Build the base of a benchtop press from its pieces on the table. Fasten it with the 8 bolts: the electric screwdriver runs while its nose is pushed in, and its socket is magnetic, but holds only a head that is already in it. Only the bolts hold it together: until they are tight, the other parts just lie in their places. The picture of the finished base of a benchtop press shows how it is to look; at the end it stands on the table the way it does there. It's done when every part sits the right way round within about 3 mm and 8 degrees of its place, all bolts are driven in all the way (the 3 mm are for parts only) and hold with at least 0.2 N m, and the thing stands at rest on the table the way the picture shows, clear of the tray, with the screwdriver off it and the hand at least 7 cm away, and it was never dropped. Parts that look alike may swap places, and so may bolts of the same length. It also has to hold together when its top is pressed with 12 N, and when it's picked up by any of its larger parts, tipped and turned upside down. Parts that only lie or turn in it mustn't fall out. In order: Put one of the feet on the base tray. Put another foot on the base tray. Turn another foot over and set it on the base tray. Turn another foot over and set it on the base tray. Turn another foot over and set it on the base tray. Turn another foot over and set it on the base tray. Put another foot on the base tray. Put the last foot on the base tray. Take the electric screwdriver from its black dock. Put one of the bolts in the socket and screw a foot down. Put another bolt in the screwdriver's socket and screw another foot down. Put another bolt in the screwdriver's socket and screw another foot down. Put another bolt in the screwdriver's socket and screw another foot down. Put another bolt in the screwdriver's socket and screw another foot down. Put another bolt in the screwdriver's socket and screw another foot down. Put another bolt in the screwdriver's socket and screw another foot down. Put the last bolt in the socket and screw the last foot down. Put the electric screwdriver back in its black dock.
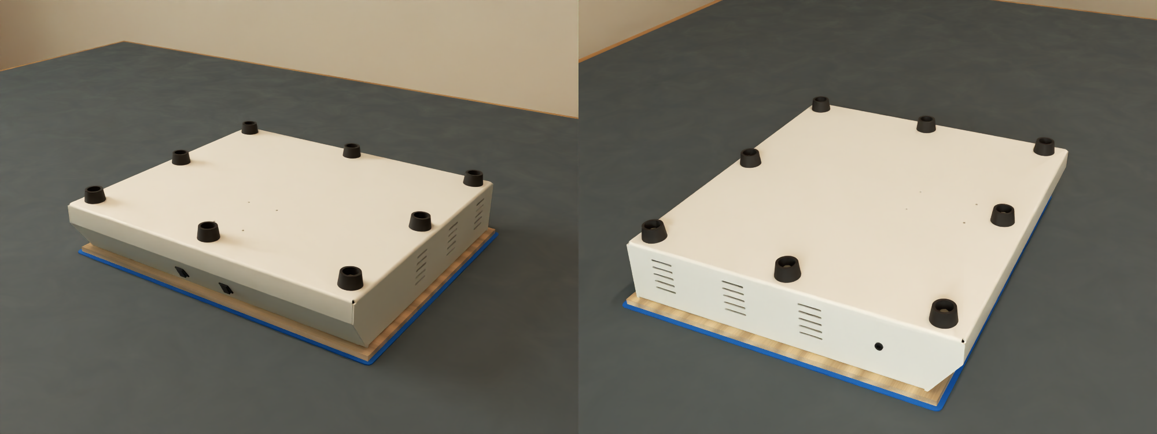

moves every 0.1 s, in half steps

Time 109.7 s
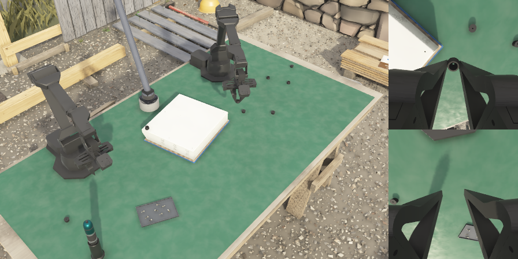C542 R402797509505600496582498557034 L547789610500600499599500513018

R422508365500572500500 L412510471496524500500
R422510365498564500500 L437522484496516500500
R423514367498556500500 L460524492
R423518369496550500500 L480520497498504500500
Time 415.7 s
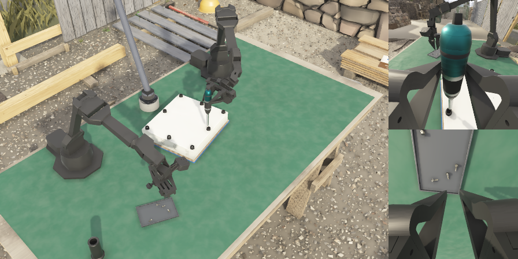C542 R470805488509599506450500587020 L512762577434523428426498567031

R501544482479468511500
R501532488486480505500 L504476498
R498522496
R500510498
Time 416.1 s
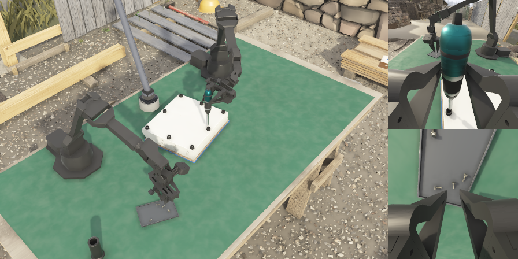C542 R470812486504600499441503581020 L512762577434523428426498567031

hold
hold
R506494502
hold
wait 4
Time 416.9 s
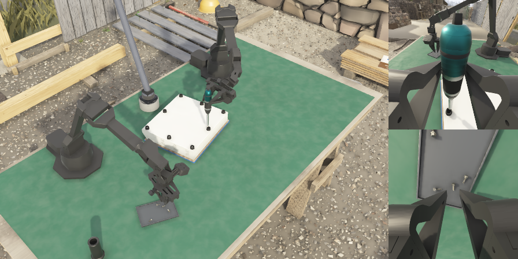C542 R470812486504600499441503581020 L512763577434523428426498567031

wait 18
L504474498
hold
hold
hold
hold
hold
hold
hold
hold
R506490502498498498495
R506494502 L506476498
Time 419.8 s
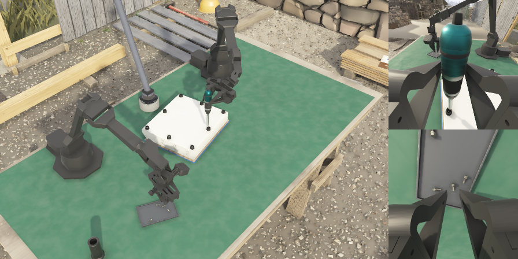C542 R470812486504600499441503581015 L512763577434523428426498567031

R504498502 L508480500
R502504500498498498495 L510486501
R500512496 L512492501
R498516496 L512494501
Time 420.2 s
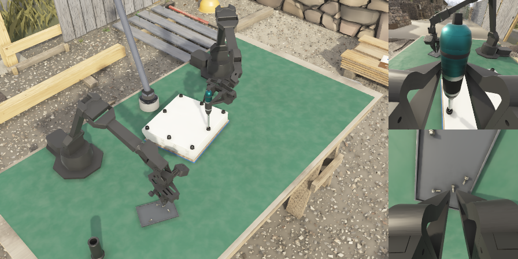C542 R470814486504600499441503580009 L512764578435523428426498567031

R498516494 L510492501
R498512494 L508488498
R498508494500500498497 L506484498
L506482498
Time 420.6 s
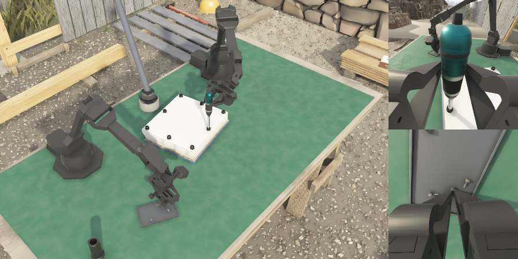C542 R469817486504600499440503580003 L513766578435523428426498567031

R500498494500500498497 L506482498494500500500
L506482498494500502500
L506484498496498504500
R500496496498502498505
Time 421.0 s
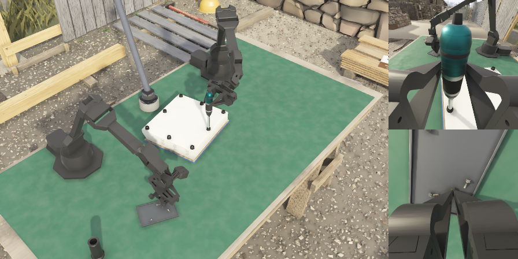C542 R469817486504600499440503580002 L513766578434522428426498567031

L504486498496498502500
hold
L504488500
L504486500
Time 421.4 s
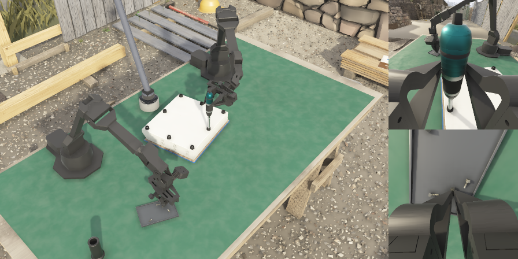C542 R469817486504600499440503580002 L513767578435523428426498567031

L504484500494500500500
hold
L504480498496498504500
hold
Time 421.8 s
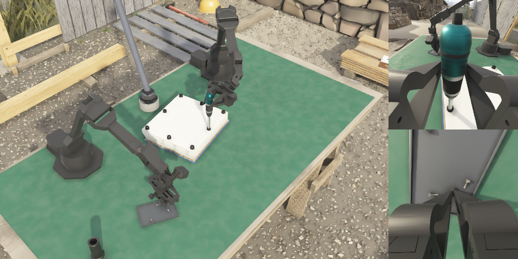C542 R469817486504600499440503580002 L513767578435523428426498567031

L504480498496498504500
L504482498496500502500
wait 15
L504480496494498500500
L504478494492500500500
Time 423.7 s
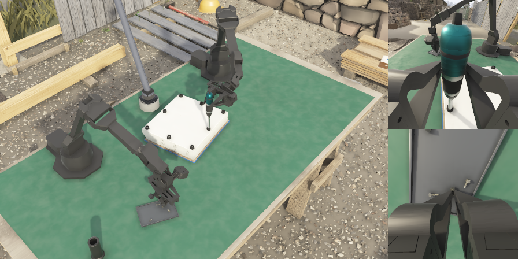C542 R469817486504600499440503580002 L513767578434523428426498567031

L506476492
L506476492492500500500
L504476492
L498476494494500500500
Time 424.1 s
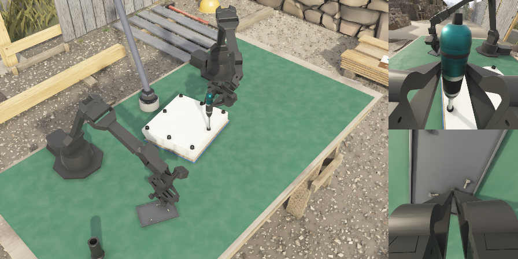C542 R469817486504600499440503580002 L513767578434522428426498567031

L496474494496500502500
L494474494498500504500
hold
L494474494496500504500
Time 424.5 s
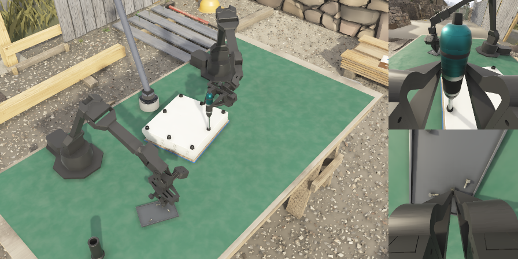C542 R469817486504600499440503580002 L513767578434523428426497567031

L494474494494500502500
L494474494492500500500
hold
hold
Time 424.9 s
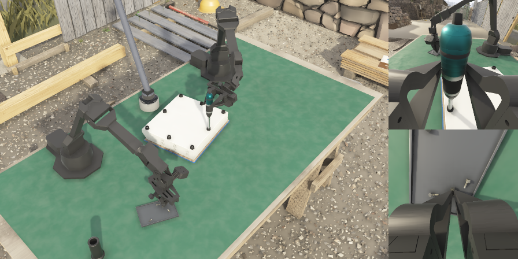C542 R469817486504600499440503580002 L513767578434523428426498567031

L494474496494500504500
L492474494496500504500
hold
hold
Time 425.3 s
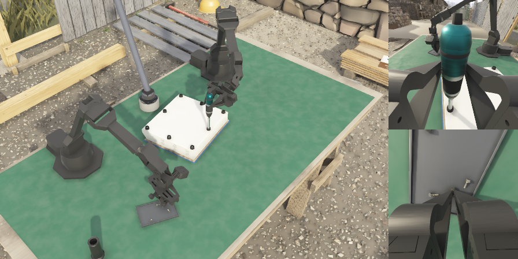C542 R469817486504600499440503580002 L513767578435523428425497567031

L492474496494502502500
L492474496492502500500
hold
hold
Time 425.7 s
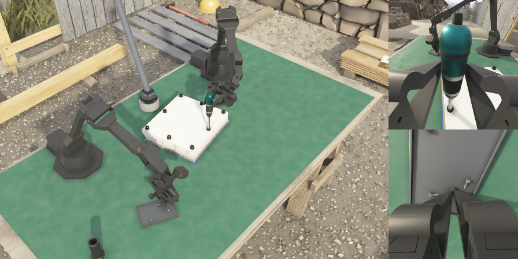C542 R469817486504600499440503580002 L513767577435523428425497567031

L490474493494502502500
hold
L494472496
L498468502492500500500
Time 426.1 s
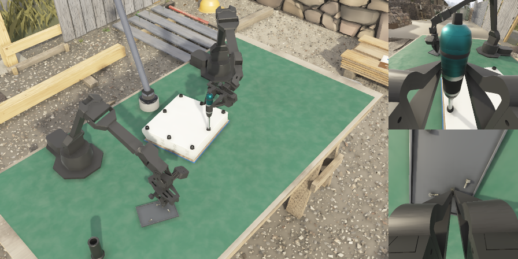C542 R469817486504600499440504580002 L513767577435522428425497567031

L502468506
hold
hold
hold
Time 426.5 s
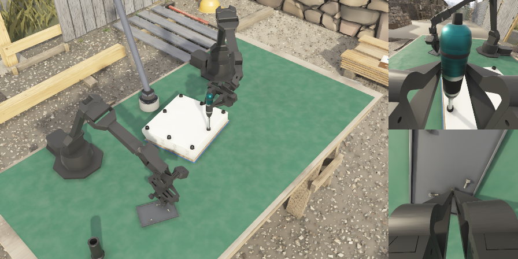C542 R469817486504600499440504580002 L513767578435522428426497567031

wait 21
R500494496
R504480496498500496500 L504478502494500500500
R512462495494500494500 L504490500498500502500
R516444497490496493500 L504504500500500500500
R516426501484492497500 L506518500502498500500
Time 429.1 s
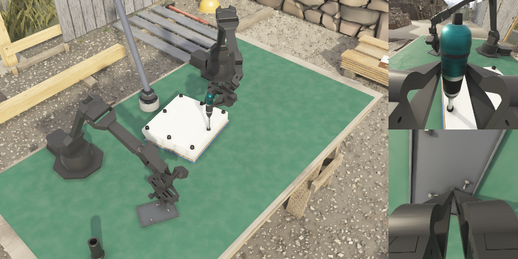C542 R469817486503600498440503580002 L513767578434522428426498567031

R519410511474484501500 L504524500504498498500
R519402523464474506500 L504522500
R522396537452464507500
R527392550442456507500 L502520502
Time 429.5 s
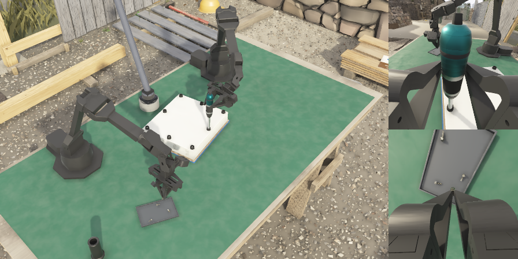C542 R470806490498598480429513569002 L514768578435522427425497566031

R531394562434448504500
R534396572430442500500
R538400578430436494500
R537404584431432488500 L502520502
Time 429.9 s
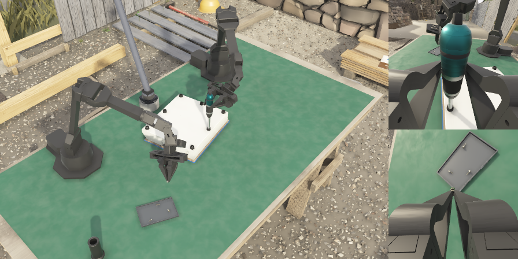C542 R475794501507585448412529537002 L514768578435522427425497566031

R539410590435428484500
R543414595437426482500
R544418601441424481500
R544420605443422479500
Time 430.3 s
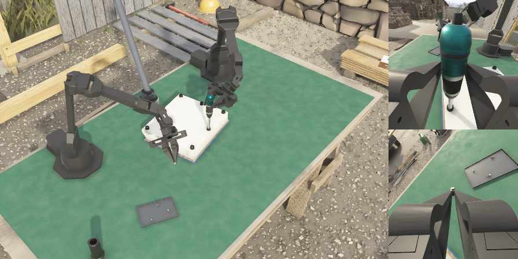C542 R481785516536563431409540489002 L514769578435522427425497566031

R544420613445420477500 L502520502
R545422619447420477500
R547424625449418477500
R547428629451420475500
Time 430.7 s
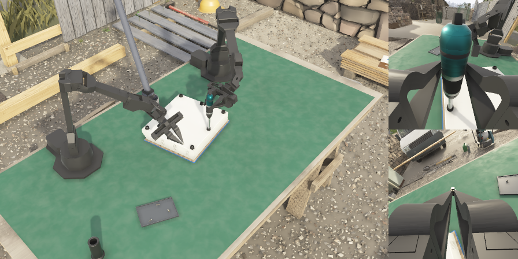C542 R489776534569540440428538442002 L514769578435522427425497566031

R546438633453420477500
R548450637455422479500
R550456641457424480500 L502520502
R550458641459426480500
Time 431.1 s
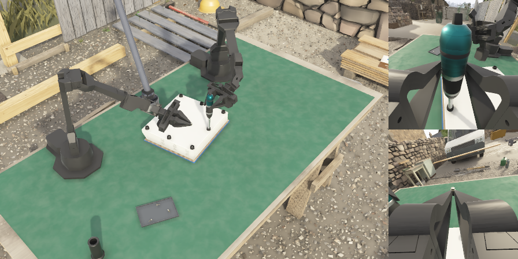C542 R496770555592520467462526411002 L514769578435522427425497566031

R544474633461432484500
R537488616465440488500
R529496588472454492500
R525496556480470493500
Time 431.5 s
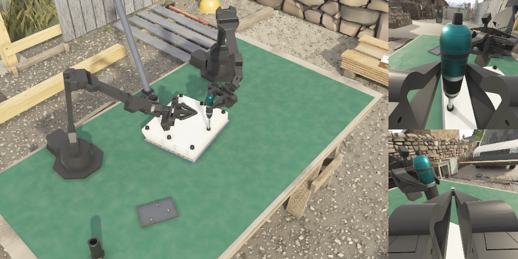C542 R501771571599513493492510401002 L514769578435522427425497566031

R518490531488482493500
R513484515494492494500 L502520504
R510480505
hold
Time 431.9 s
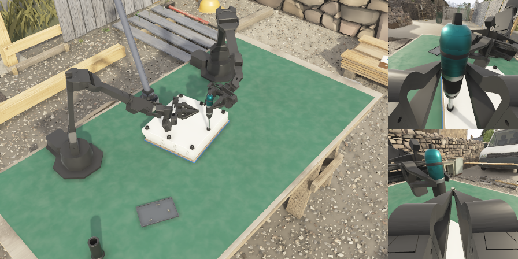C542 R502772574599513498498506400002 L514769578435522427425497566031

hold
L502518502
hold
hold
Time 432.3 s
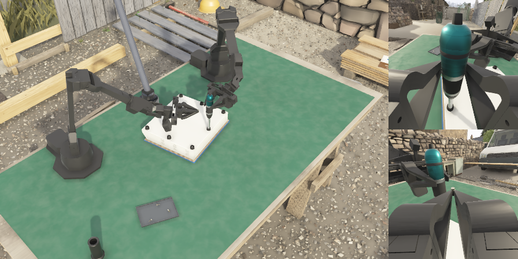C542 R502772574599513498498506400002 L514769578435522427425497566031

hold
hold
hold
hold
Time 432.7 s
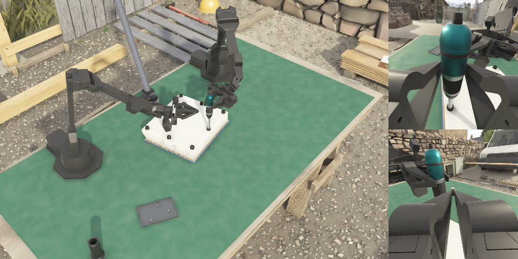C542 R502772574599513498498506400002 L514769578435522427425497566030

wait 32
R500476504500500494500 L502512502
R487468513500498494500 L504504502502500498500
R472460532498496492500 L504490500498500500500
R459452558498492492500 L504472498496500500500
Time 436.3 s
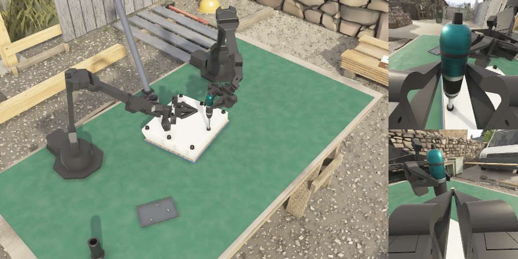C542 R501771576599513499498505400002 L514769578435522427425497566030

R461448588499488490500 L500454498492500500500
R474452613500486492500 L496438498488500501500
R495458626502488492500 L492426498486500501500
R520456633 L492414498482500501500
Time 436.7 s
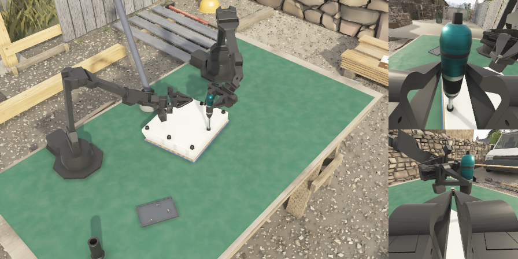C542 R497768592599511505505503400002 L514769577435522427425496566030

R545470629 L492398500480500503500
R565482616 L492380502478502503500
R579490591506504496500 L494362504
R587494559506510496500 L498362508478502503500
